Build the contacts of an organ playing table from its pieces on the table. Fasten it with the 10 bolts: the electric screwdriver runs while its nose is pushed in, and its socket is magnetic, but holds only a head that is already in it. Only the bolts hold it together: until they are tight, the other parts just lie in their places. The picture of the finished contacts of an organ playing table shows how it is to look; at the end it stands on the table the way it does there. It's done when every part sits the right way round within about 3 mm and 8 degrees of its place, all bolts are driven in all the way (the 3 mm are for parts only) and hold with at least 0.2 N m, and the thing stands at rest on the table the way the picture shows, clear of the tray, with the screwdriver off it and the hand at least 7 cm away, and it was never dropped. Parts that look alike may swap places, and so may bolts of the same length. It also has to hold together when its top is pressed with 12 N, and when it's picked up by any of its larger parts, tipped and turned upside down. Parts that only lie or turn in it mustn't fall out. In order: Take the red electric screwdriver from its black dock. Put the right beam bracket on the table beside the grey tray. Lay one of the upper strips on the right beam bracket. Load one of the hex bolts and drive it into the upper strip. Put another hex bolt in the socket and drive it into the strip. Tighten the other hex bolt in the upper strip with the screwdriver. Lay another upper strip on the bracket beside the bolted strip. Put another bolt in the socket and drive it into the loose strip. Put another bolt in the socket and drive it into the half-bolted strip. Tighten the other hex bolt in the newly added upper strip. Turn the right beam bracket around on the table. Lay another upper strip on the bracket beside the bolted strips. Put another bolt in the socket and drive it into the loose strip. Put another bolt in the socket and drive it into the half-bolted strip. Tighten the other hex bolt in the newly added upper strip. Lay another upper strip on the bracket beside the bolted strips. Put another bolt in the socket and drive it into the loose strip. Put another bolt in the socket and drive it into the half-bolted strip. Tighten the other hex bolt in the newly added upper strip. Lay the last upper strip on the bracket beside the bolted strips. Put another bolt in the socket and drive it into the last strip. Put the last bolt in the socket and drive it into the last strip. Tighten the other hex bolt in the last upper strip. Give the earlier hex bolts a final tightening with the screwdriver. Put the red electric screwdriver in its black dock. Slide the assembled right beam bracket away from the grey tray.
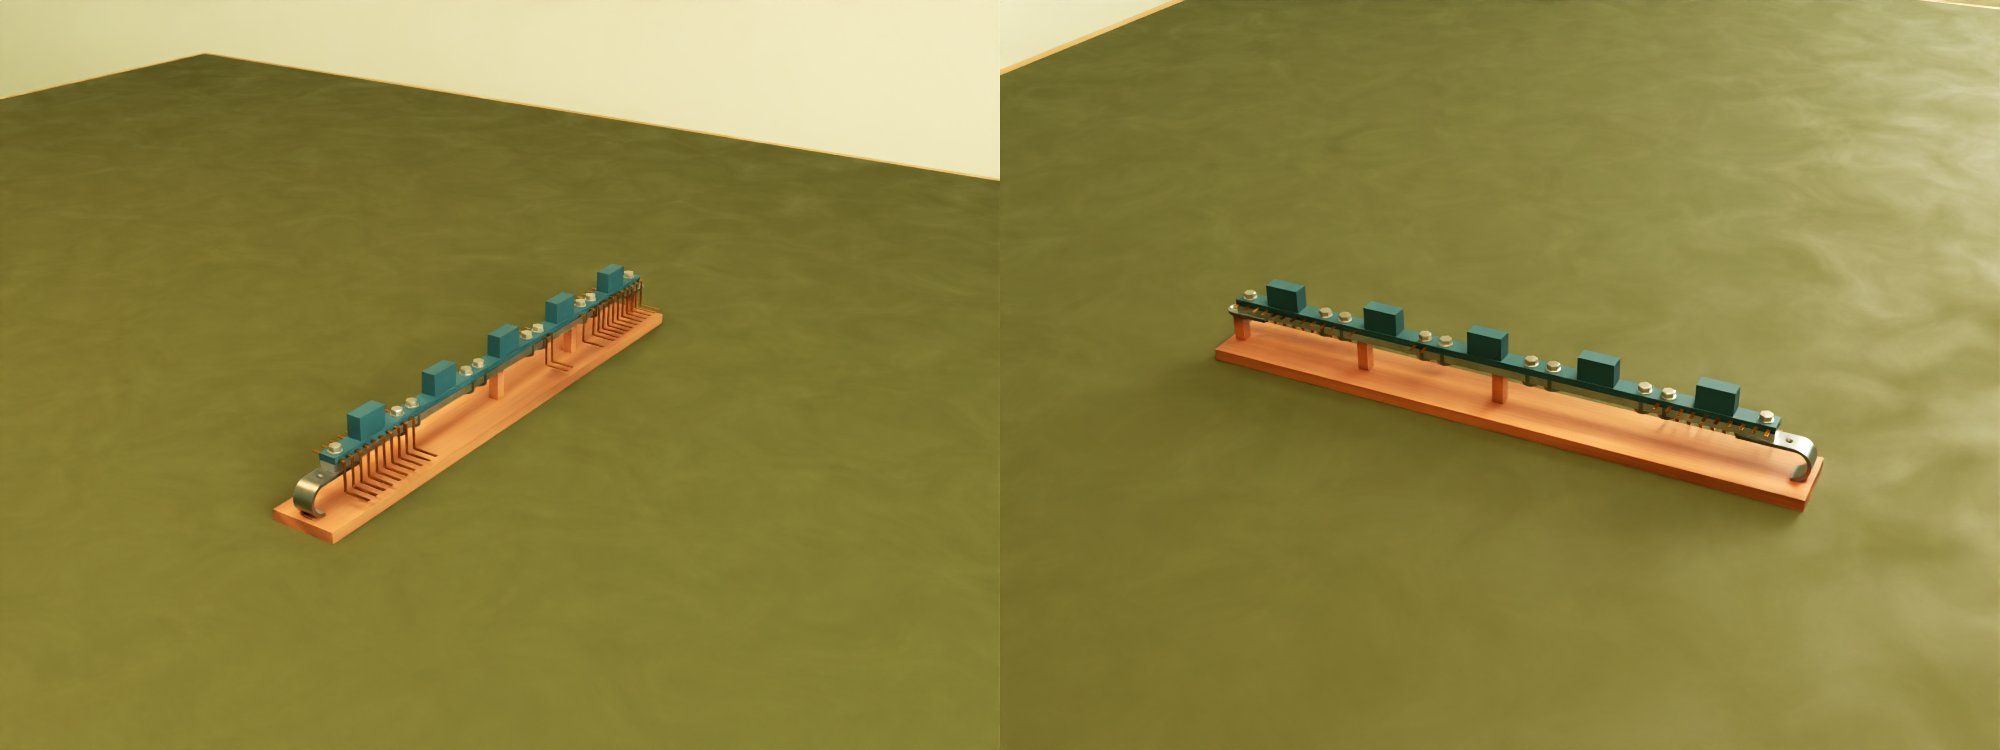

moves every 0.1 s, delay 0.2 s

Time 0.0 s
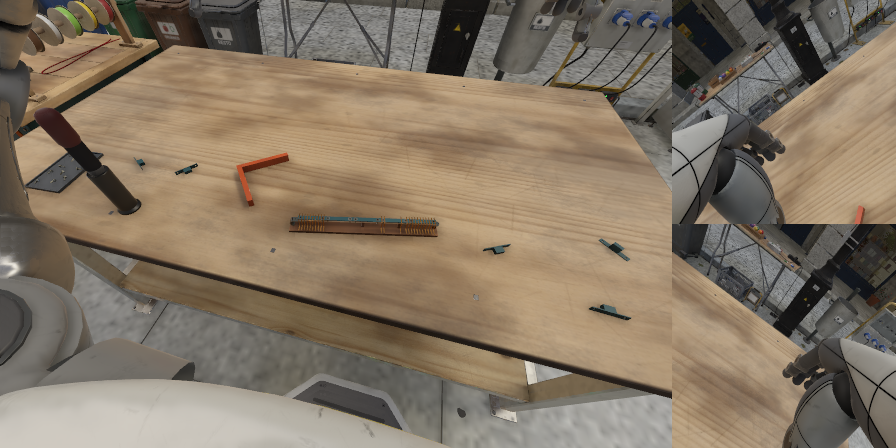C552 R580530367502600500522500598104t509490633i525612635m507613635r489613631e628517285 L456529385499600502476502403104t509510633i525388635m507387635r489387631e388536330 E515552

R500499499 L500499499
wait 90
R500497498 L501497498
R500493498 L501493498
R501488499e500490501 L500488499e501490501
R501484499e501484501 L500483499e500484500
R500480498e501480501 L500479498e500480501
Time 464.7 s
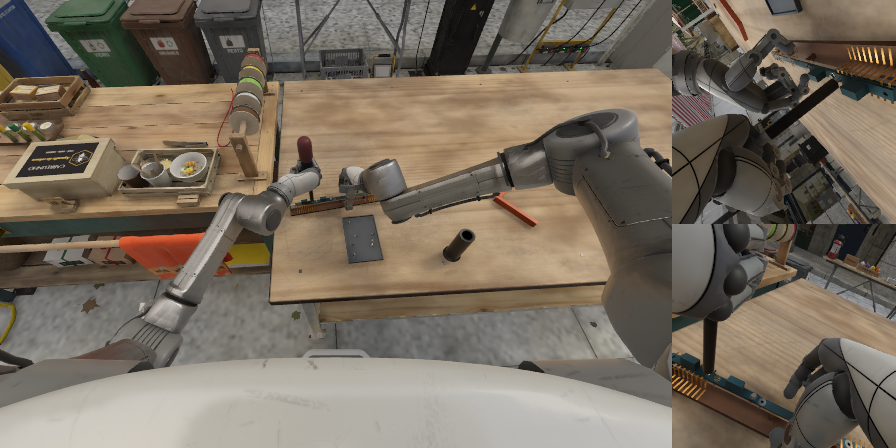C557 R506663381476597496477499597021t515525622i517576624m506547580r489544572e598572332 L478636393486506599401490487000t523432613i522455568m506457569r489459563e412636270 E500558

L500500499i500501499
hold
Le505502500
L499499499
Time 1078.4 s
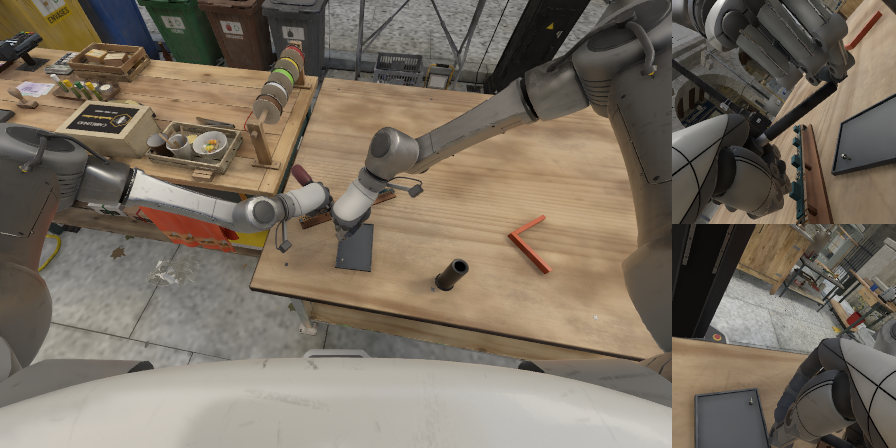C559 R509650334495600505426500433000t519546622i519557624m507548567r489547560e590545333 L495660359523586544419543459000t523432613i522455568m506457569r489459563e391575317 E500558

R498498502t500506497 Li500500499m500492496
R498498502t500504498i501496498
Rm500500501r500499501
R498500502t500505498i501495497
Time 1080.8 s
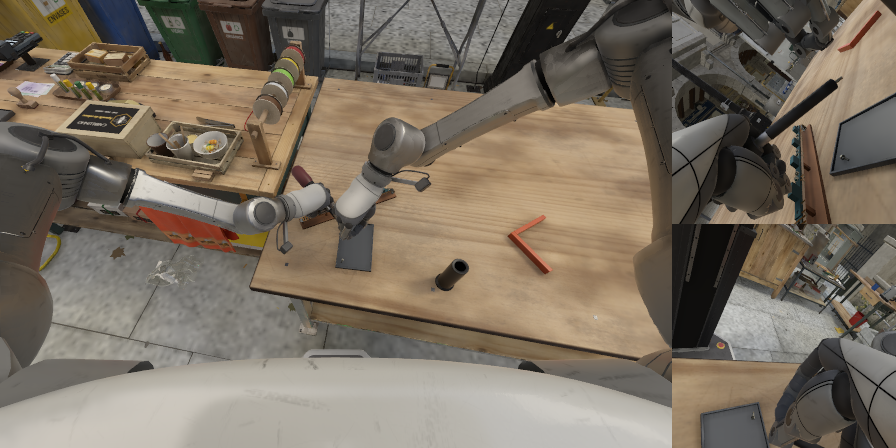C559 R511643331499600501426500433000t519548622i520556623m507548568r489547560e592538332 L495660359523586545419543459000t523432612i522455568m506457569r489459563e391575317 E500558

Rt500505498
Rt500505498
Rt500505498 Lr499498497
Rt500505498
Rt500505498 Lm500493495
Rt500505498
Rt500505498
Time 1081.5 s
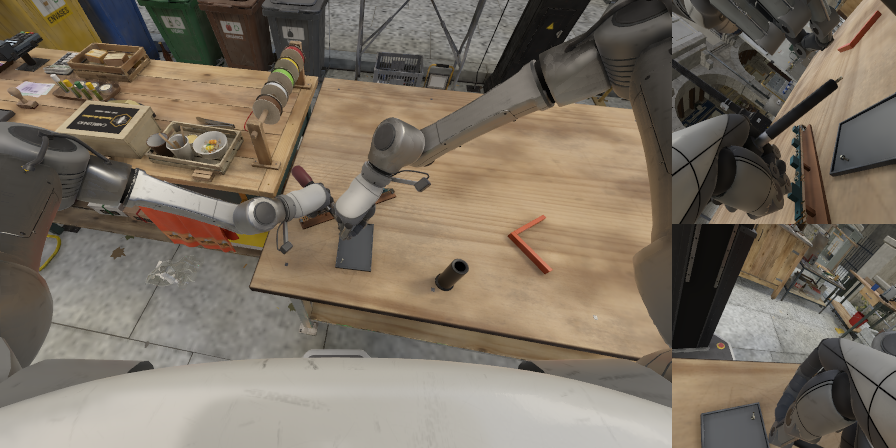C559 R511643331498600501426500433000t519548622i520556623m507548568r489547560e592538332 L495660359523586545419543459000t523432612i522455568m506457569r489459563e391575317 E500558

Rt500505498
Rt500505498
Rt500505498
Rt500505498 Lr500498497
Rt500505498
Rt500505498
Rt500505498
Rt500505498
Rt500505498 Lr500497497
Rt500505498
Rt500505498
Rt500505498
Rt500505498
Rt500505498 Li500501499
Rt500505498
Rt500505498
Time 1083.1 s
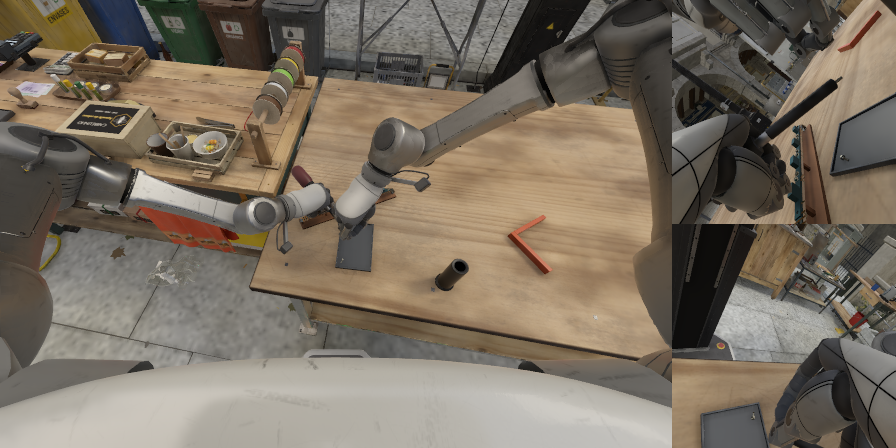C559 R511643331498600501426500433000t519548622i520556623m507548568r489547560e592538332 L495660359523586545419543459000t523432612i522455568m506457569r489459563e391575317 E500558

Rt500505498
Rt500505498
Rt500505498 Lr500498498
Rt500505498 Li500500499
Rt500505498
Rt500505498
Rt500505498
R501499500500502500500t500504498i501496498 L499496500
R501499502499506499500t499496500i500503500m500500502r500498503 L495491504502499502500
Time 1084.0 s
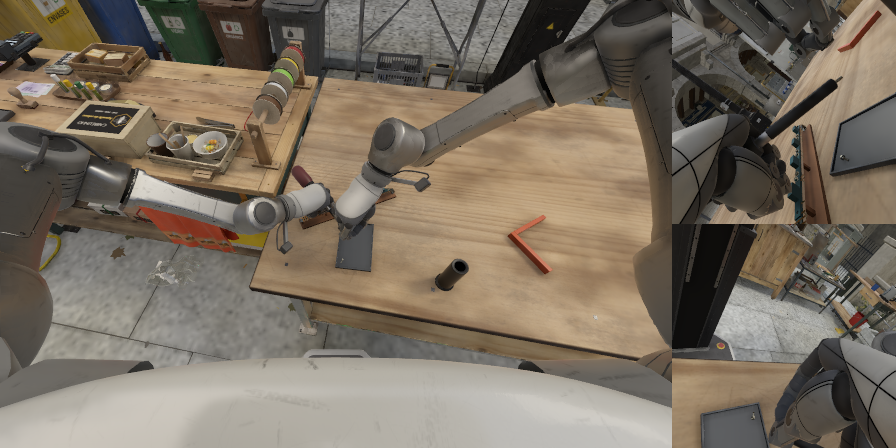C559 R511643331498600501426500433000t519548622i520556623m507548568r489547560e592538332 L495660359523586545419543459000t523432613i522455568m506457569r489459563e391575317 E500558

R502500506498512499500t497484501i498514500m500499505r500497507 L491485509505499504500e500483505
R504501513498521499500t496480501i497519500m499499510r500498506 L487475514510499509500m500492496
R506502519497528499500t497481500i498517500m499499510r500498507 L484467518515499514500e506460513
R507503523496531499500r500499506 L484463518520498520500i499500499
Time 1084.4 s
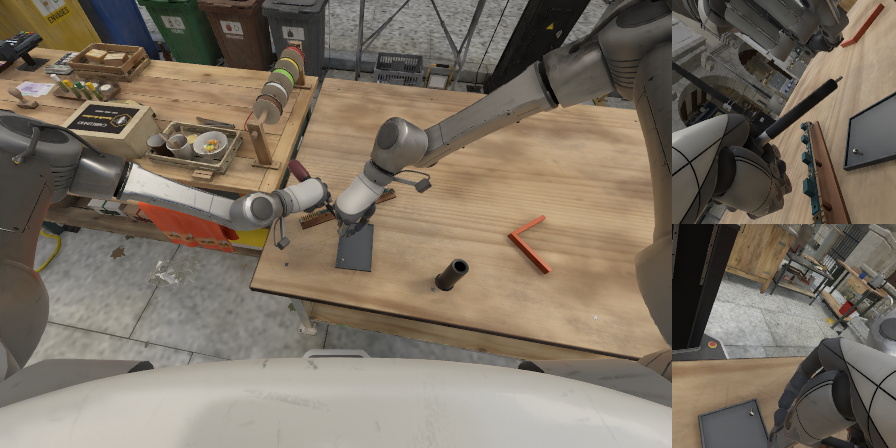C559 R512644333500600499418499443000t518539622i519564623m507547571r489544565e593538332 L492656362519585549418541460000t523432613i523455568m506457569r489459563e391572318 E500558

R508504526496533499500 L487463516524498524500e521460518
R508505527496534499500t500499500 L491465512526497526500e523474516
R508505528496534500500 L495469509527497527500e523490513
R508504528497534501500 L499476504527497528500e522508510
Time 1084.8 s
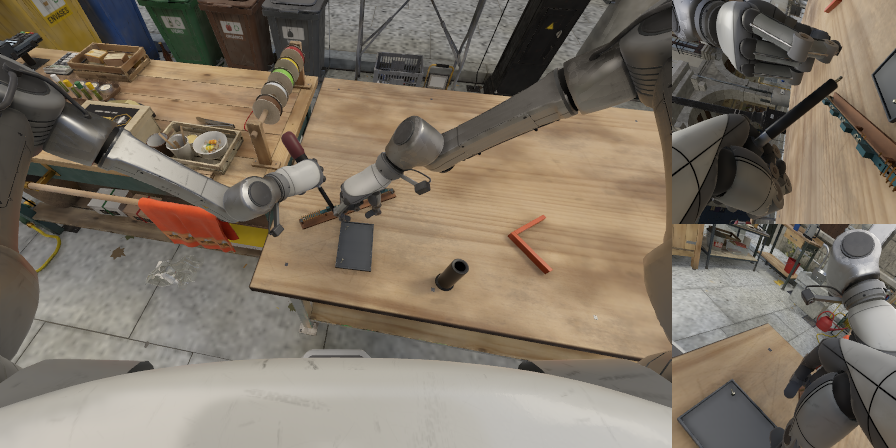C559 R514646344500600492401499487021t515525622i517577623m506547580r489543571e599539329 L484640372495567574409527469000t523432612i522455568m506456569r489459563e395555324 E500558

R509506528497534501500 L501484500526497527500m500493495
R510508528497534502500 L503496499524497525500r499498497e526530508
R510509529497534502500 L505507499520497521500i500501499
R509510528497534503500 L503515499513498514500
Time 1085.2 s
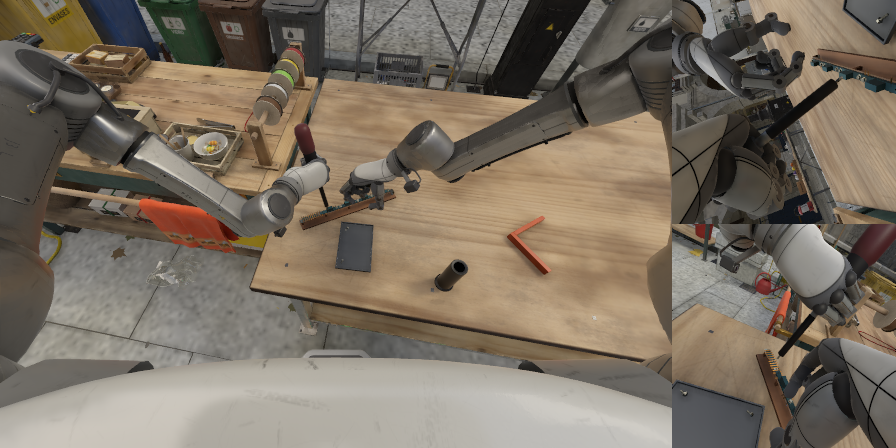C559 R518649356494599487407500537021t515525622i517577623m506547580r489543572e604542327 L482631375473528592404501472000t523432612i522455568m506456569r489459563e404556328 E500558

R508511527498533503500 L501515500508499508500
R507515523498531503500 L500512499e503519497
R506516519499527503500 L499507498e495515495
R504514512500520502500 L499504498r500498497e494511495
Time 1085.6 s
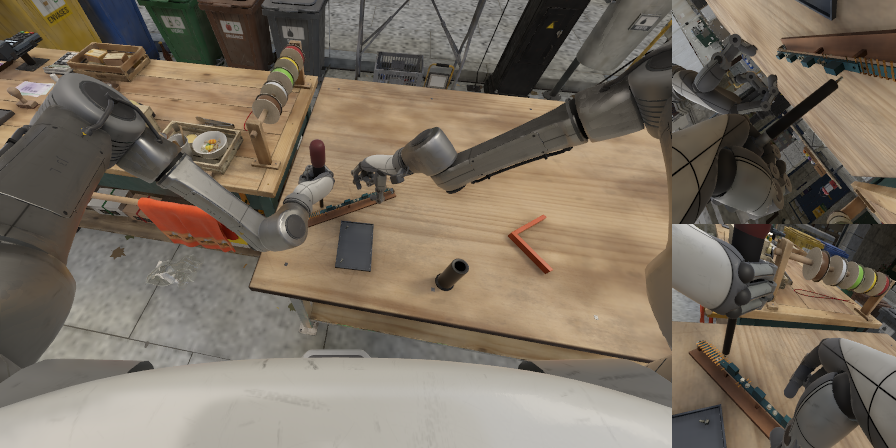C557 R523649375483598486436500577021t515525622i517577623m506547580r489543572e609543332 L484631382467506594406488468000t523432613i522455568m506457569r489459563e414562335 E500558

R502511507501512501500
R500508503501505500500 Le497504498
R500506500 Li500500499
R499506498
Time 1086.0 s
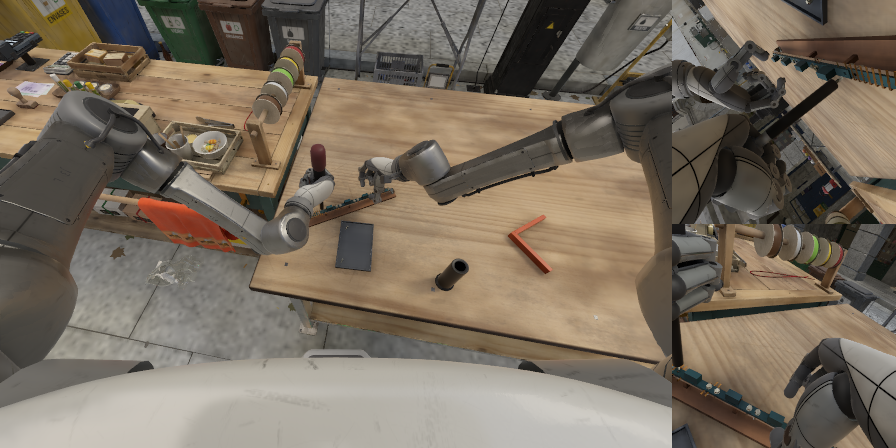C559 R523659374478597490457499591021t515525622i517577623m506547580r489543572e608556324 L482637376467505594406488468000t523432613i522455568m506457569r489459563e410571328 E500558

R499506498
R500506498 L500499499
R500505499
hold
